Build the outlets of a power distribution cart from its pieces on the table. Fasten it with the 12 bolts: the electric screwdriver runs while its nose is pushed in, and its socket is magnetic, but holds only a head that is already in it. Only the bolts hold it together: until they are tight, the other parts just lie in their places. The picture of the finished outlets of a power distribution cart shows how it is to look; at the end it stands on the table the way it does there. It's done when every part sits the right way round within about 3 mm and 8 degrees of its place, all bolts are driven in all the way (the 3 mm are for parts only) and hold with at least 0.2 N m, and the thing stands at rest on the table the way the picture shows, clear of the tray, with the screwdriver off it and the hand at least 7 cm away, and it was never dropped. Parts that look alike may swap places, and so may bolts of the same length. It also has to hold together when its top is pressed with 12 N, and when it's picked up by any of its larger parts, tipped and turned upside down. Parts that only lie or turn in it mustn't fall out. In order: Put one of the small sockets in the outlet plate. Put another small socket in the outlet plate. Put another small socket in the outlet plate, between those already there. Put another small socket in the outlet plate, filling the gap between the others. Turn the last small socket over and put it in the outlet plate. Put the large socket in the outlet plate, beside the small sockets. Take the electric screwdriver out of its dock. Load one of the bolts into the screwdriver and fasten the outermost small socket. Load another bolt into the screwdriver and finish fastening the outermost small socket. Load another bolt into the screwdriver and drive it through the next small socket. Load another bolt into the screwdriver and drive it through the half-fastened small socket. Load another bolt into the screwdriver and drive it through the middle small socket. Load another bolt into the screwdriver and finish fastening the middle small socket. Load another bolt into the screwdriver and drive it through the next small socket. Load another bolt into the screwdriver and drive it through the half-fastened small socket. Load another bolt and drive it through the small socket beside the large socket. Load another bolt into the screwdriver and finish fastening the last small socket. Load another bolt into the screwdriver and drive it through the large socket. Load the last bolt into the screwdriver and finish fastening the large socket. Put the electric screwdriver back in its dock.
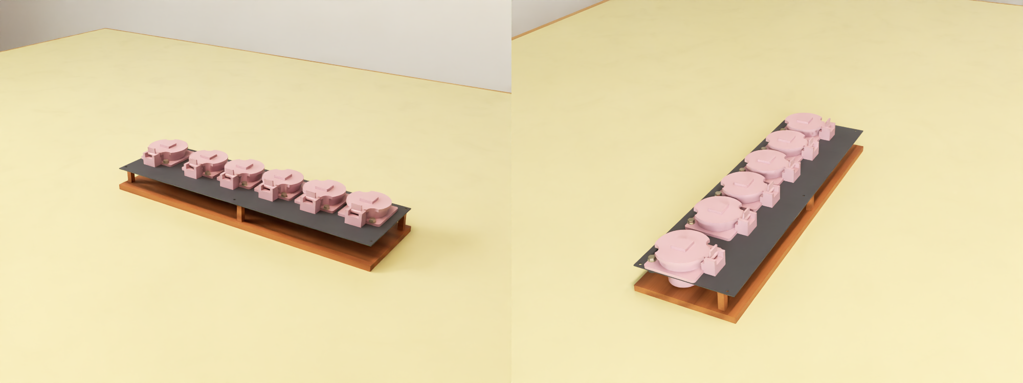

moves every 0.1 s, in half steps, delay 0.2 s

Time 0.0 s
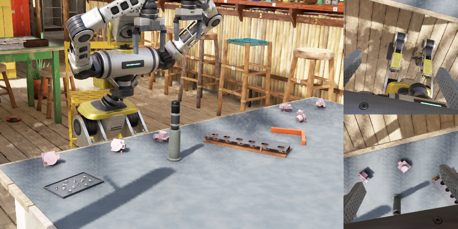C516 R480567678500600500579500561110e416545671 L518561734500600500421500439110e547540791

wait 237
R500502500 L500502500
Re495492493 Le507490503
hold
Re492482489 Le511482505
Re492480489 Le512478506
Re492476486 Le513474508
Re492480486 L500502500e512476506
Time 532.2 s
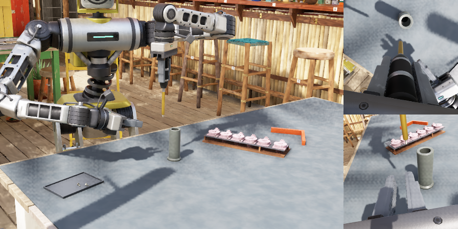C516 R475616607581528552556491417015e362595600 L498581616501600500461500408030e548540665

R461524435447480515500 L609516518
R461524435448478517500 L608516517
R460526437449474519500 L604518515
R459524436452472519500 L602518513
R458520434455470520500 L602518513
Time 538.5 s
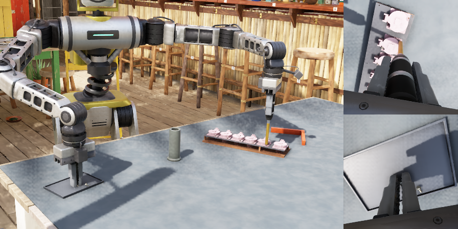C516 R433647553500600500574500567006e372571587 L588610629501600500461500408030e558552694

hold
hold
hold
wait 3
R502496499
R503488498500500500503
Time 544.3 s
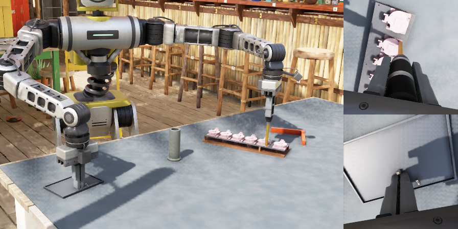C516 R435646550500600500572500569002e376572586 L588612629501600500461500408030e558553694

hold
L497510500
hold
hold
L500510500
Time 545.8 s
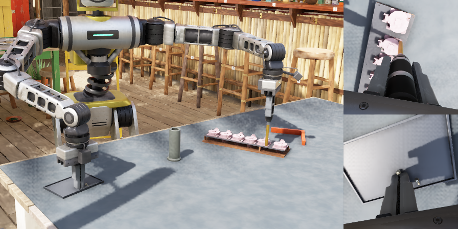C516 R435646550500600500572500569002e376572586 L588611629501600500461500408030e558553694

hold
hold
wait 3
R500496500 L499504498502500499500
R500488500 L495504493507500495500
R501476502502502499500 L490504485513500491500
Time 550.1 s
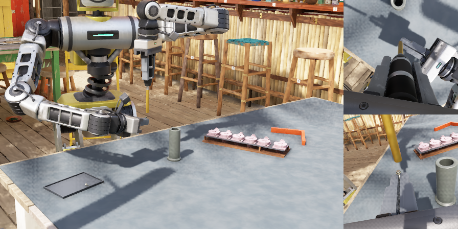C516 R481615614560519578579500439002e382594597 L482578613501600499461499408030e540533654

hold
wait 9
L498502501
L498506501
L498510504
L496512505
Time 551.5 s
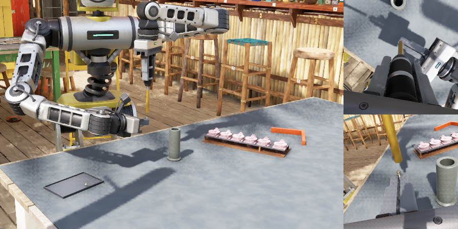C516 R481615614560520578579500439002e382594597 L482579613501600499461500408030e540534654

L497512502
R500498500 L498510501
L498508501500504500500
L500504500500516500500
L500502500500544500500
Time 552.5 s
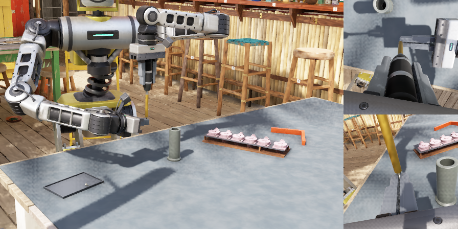C516 R481615614560520578579500439002e382594597 L481582613500600499417500444030e541538653

L501502502500580497500
L500502500502554499500
L500500500502494499500
L500500500502438499500
L498500501500412497500
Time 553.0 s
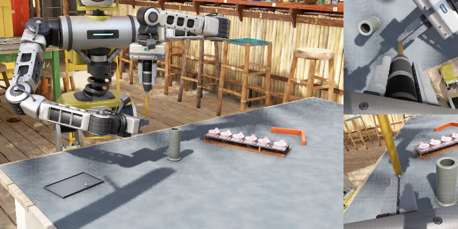C516 R481615614560519578579500439001e382593598 L481583613499600499400499506030e541540653

L501498502500404500500e500484503
L501498502500402500500
L501500502500406500500
L500500500500418500500
L500500500500434500500
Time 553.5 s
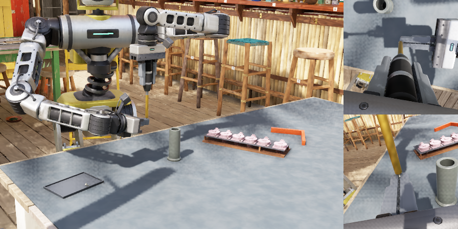C516 R481615614560519578579500439002e382593598 L481583614500600499429500430030e541538653

L500500500500464500500
L500500500500488500500
hold
hold
hold
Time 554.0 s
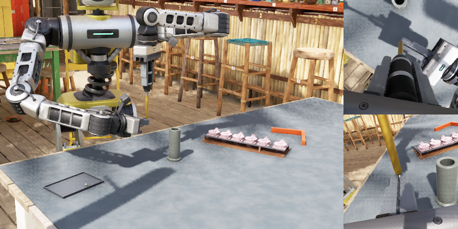C516 R481615614560519578579500439002e382593598 L481583614501600500461500408030e541537653

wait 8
R500500500500500500515
R500500500500500500510
hold
hold
hold
L501494502
L503488500
R499498498 L506482501
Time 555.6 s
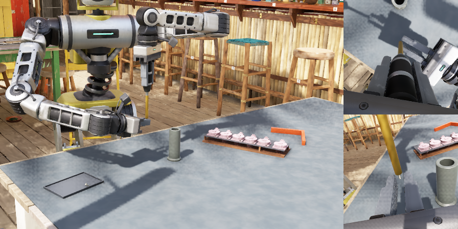C516 R481615614560519578579500439012e382593598 L481583614501600500461500408030e541537653

R494498492 L518482504
R486498483496500501500 L539486509
R479502471487498499503 L565496512
R474506460475496496500 L585506513
R470514450464492494496 L598512514
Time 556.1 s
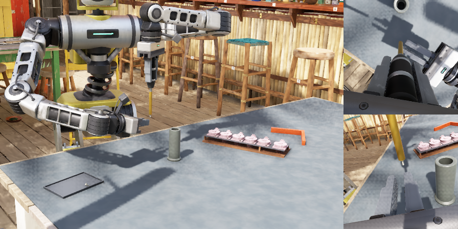C516 R480615612560520578579500439012e381592597 L486580615501600500461500408030e543536657

R466520446454488494500 L603514517
R464524442448484495500 L603514520
R466526441445482495500 L600514520
R466526441446478497500 L600516520e519508568
R464526439447474498500 L603516520
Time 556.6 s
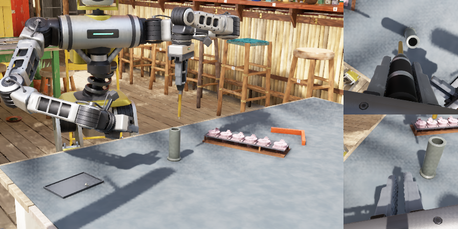C516 R471619599554545571584476451011e378585593 L512583619500600500461500408030e554541676

R464524439447472498500 L605516521
R466526441450470501500 L607518522
R464522439451468503500 L605516521
R464522439452466505500 L605514516
R463520438453464506500 L603514517
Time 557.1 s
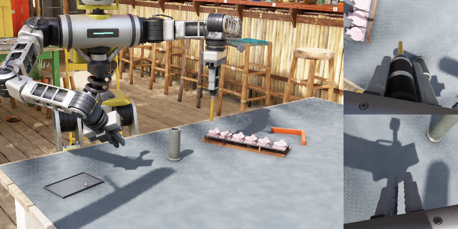C516 R461626582540575553591459490011e377577589 L540588624500600500461500408030e558545693

R462520436455464510500 L604512519
R462520436458462513500 L605512521
R462522436459460515500 L604514522
R464522439463462517500 L604516522
R468522444466464517500 L604518519
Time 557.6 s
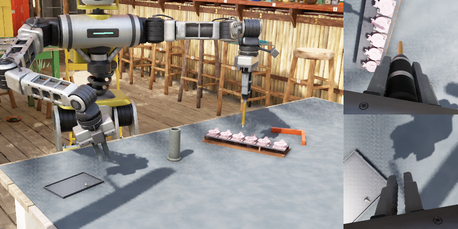C516 R451632565520595526589472537011e378570586 L569592629500600500461500408030e558547700

R475522454473470514500 L596522515
R481526467481478511500 L580528512
R486522480489488508500 L555532508
R494516492 L530534501
R499508498 L513528498
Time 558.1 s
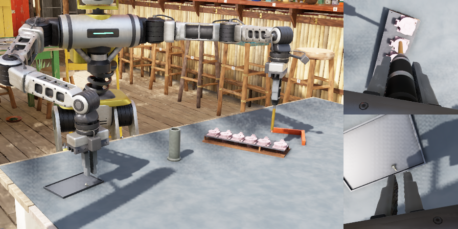C516 R443638552502600502575497567011e381568586 L595599634500600500461500408030e558548696

R500504500500500500500 L503518498
L500508497
L500502500
L500500500
hold
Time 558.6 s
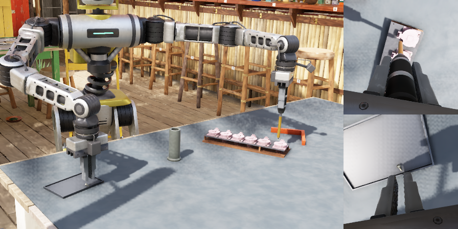C516 R442640551500600500573500568011e381569586 L600605634501600500461500408030e558550693

hold
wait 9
R497502502 L500500500e501492502
R495508506 L500502500
R491514509500498500500 L500504500
R488520514 L500510500
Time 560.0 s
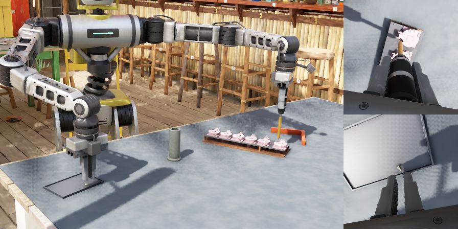C516 R442640551500600500573500568011e381569586 L600606634500600500461500408030e558550693

R488524511 L500510500
R492522506 L499506498
R498514501 L500504500
R500508500 L500504500
R501504502
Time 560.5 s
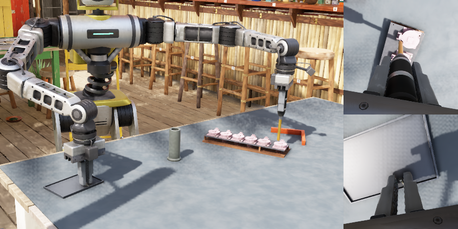C516 R440645553500600500573500569011e378571586 L600608634500600500461500408030e558550693

R501502502500498500489 L500502500
hold
R500500500500500500500
hold
hold
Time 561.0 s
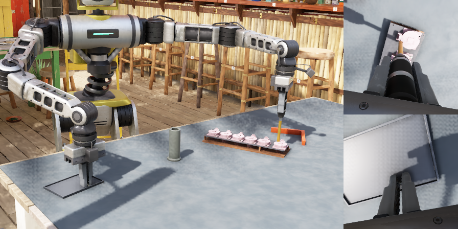C516 R440647554500600500572500569006e379572587 L600609634500600500461500408030e558550693

L498498501
L497498500
R498496501
R498492501500502500500 L499498496
R498488501500508500500 L500498497
R496488501500518500500 L502500499
R494492502500528500500 L501502502
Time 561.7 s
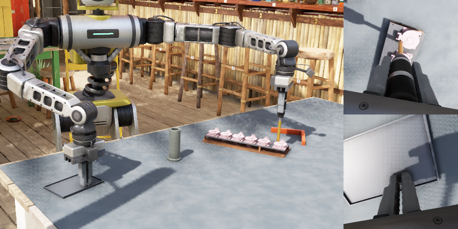C516 R440646554500600500573500569006e378571586 L599609634500600500461500408030e558550693

R492496503500534500500 L500504503
R492500503500536500500
R494500502500536500500
R494500502500536500500
R494500502500536500500
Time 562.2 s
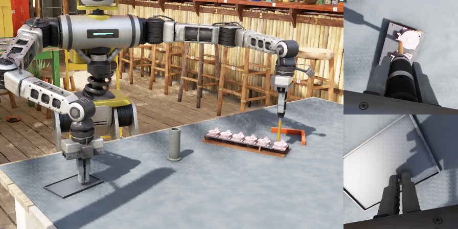C516 R438644554500600500588500548006e376571586 L600609634501600499461500408030e558550693

R492500503500536500500
R492500503500536500500
R494506502500528500500
R497510502500518500500
R498512501500510500500
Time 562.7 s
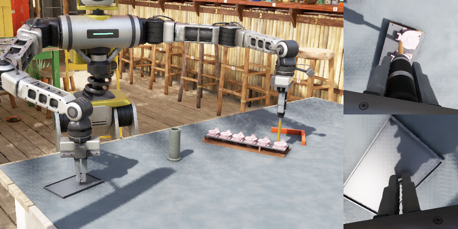C516 R436644555500600500599500515006e374572587 L600609634501600499461500408030e558550693

R497510500
R500506500
R500502500500500500514
R500502500500500500507
hold
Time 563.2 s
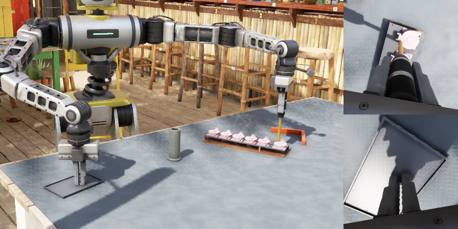C516 R435646555500600500600500506006e373573587 L600609634501600499461500408030e558550693

R500500500
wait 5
R502496499
R502490499500498500497
R503484498500492500506
R505480494500484500500
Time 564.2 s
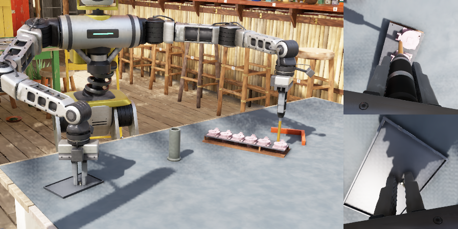C516 R435646555500600500600500506013e373573587 L600609634501600499461500408030e558550693

R506480488500474500500
R507482485500468500500
R506486488500474500500
R504492492500484500500
R502496496500492500500
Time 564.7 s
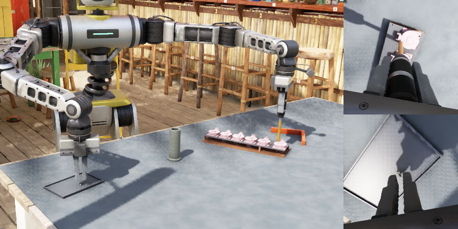C516 R436641553500600500597500524009e374570586 L600609634501600499461500408030e558550693

hold
hold
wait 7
R499504498 L500502500
R498510497500502500500 L500498500
R498518497500506500500 L500496500
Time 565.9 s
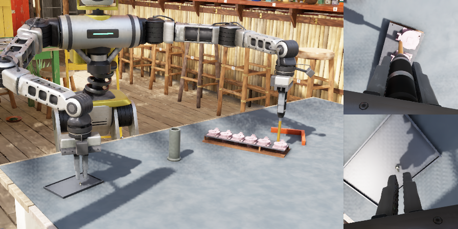C516 R437640552500600500595500532009e375569586 L600609634501600499461500408030e558550693

R499522498500506500500 L498494501
R498522501500504500500 L500494503
R498518501
R498512501
R500508500 L500500500
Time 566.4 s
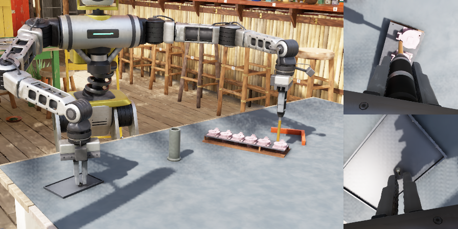C516 R436645551500600500596500528009e376572587 L599609634501600500461500408030e558550693

L500502500
hold
L499502498
R500500500500500500491 L499500498
hold
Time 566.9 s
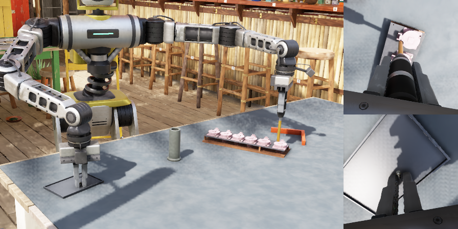C516 R436647551500600500596500528009e376572587 L600609634500600500461500408030e558550693

hold
hold
hold
L501498502
hold
L498498501
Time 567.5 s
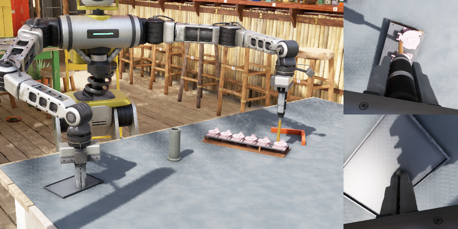C516 R436647551500600500596500528002e376572587 L600609634500600500461500408030e558550693

L497498500
L499498498
L502498499
L501500502
L500500503
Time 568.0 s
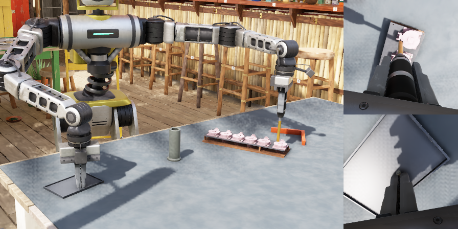C516 R436647551500600500596500528002e376572587 L599609634500600500461500408030e558550693

L498500501
L499500498
hold
L501498502
hold
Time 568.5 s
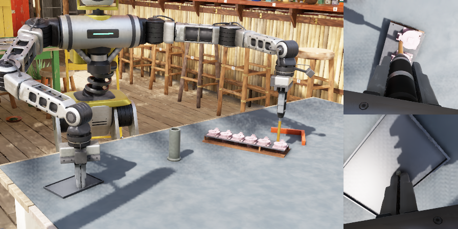C516 R436647551500600500596500528002e376572587 L599609634500600500461500408030e558551693

hold
L500500500
L499502498
hold
hold
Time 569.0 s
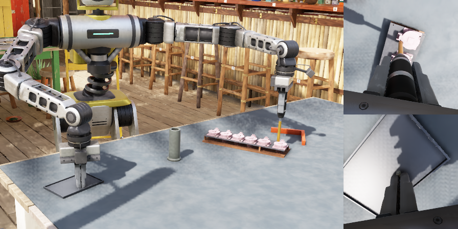C516 R436647551500600500596500528002e376572587 L600610634500600500461500408030e558551693

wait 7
L501498502
hold
L500500503
L496500501
hold
L499498498
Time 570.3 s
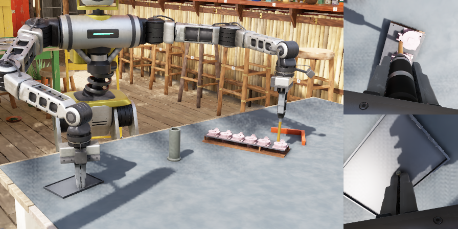C516 R436647551500600500596500528002e376572587 L600610634501600499461500408030e558551693

L502500499
L502502499
L500504500
L498506501
L498510501
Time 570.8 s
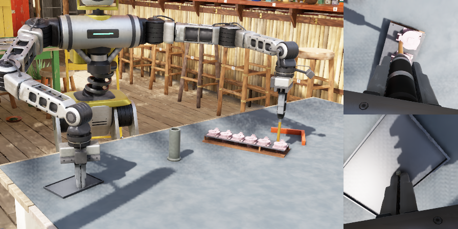C516 R436647551500600500596500528002e376572587 L600610634500600500461500408030e558551693

L500512503
L501512502
R501500502
hold
hold
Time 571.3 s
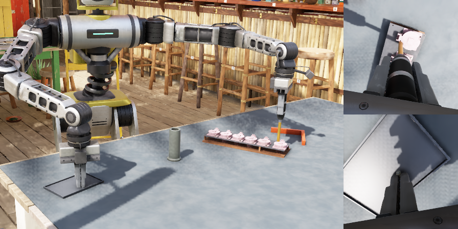C516 R436647551500600500596500528002e376572587 L600611634501600499461500408030e558551693

L498510501
L500510500
hold
hold
hold
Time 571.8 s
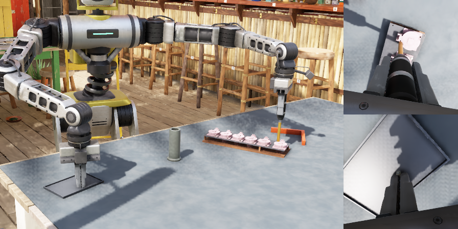C516 R436647552500600500596500528002e376572587 L600611634501600500461500408030e558551693

hold
L500510500
hold
hold
hold
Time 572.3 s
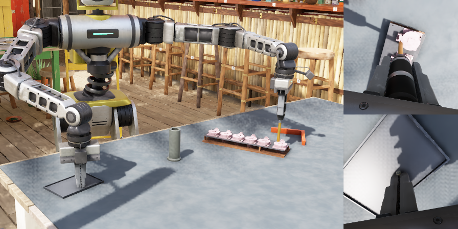C516 R436647552500600500596500528002e376572587 L600611634501600500461500408030e558551693

L500510500
hold
hold
hold
hold
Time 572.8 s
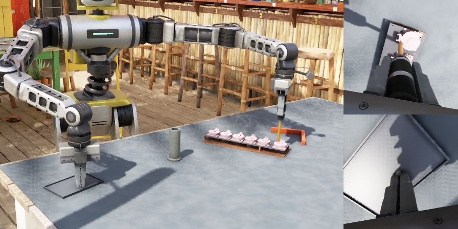C516 R436646552500600500596500528002e376572587 L600612634501600500461500408030e558551693

hold
hold
L499510498
hold
hold
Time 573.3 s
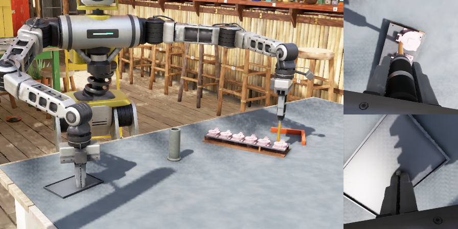C516 R436647552500600500596500528002e376572587 L600612634501600500461500408030e558551693

L500508500
hold
hold
L500510500
hold
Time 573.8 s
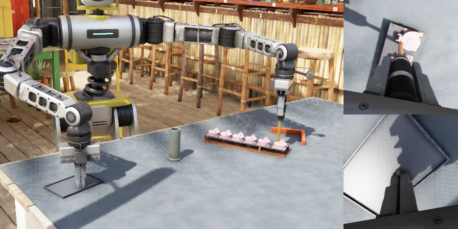C516 R436646552500600500596500528002e376572587 L600612634501600500462500408030e558551692

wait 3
L500508500
L498506501
L498504501
L500502500
L500502500
hold
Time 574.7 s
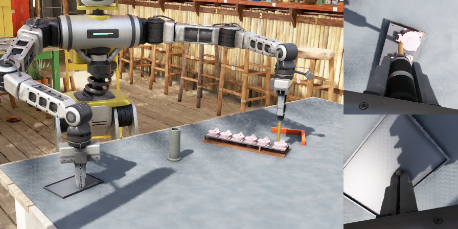C516 R436647552500600500596500528002e376572587 L599612634501600500461500408030e558551693

hold
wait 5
R500498500 L498504501500500500500
R499496498 L497504502498500497500
R500486500500502500500 L492506506494500492500
R501472502502502499500 L485508510490500485500
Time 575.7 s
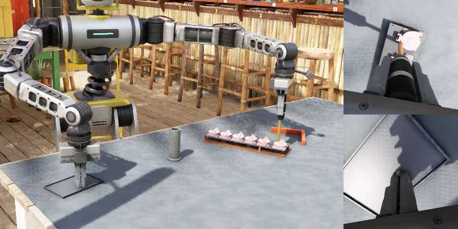C516 R436646552500600500596500528002e376572587 L599611634502600500461500408030e558551693

R507466507505504497500 L480510517485500479500
R513468518513508494500 L477510519481500474500
R522472531517514490500 L475512520480500472500
R529478538522518487500 L475512520480500472500
R532484546526520484500 L478508518483500476500
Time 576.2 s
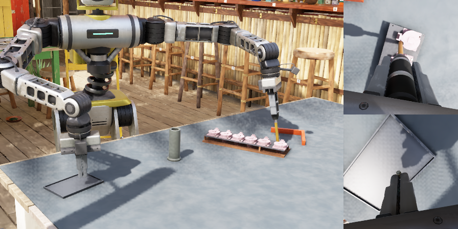C516 R438639554504600506597495523002e375570586 L594612638520597487461495408030e557551709

R534486547527520486500 L485502513488500484500
R534486547528520488500 L492488506
R534484547530518486500 L496468501502500503500
R530484550530518486500 L488454494507500510500
R531482547531520488500 L474450484509500513500
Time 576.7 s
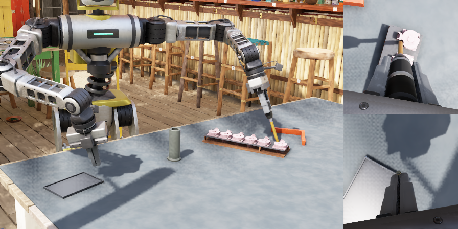C516 R447634567520594527598479501002e374572587 L590611641534591476460491409030e554549723

R532482546532520490500 L451454479508500511500
R532482546532518490500 L427462476507500510500
R532482548530516491500 L411468475506502508500
R534480547531516492500 L404472475506500508500
R534480547534516493500 L401476477506500508500
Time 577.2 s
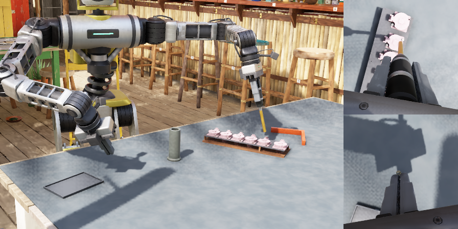C516 R456629579536580547593472477002e374577589 L577600637524596483461494408030e556549718

R532480546534514493500 L399478476506500508500
R530480545534512493500 L400476473505500507500e507490451
R530480545534512493500 L399476471505500507500
R530480545535512495500 L397476473506500508500
R531478544535512497500 L400474473506500508500e500488431
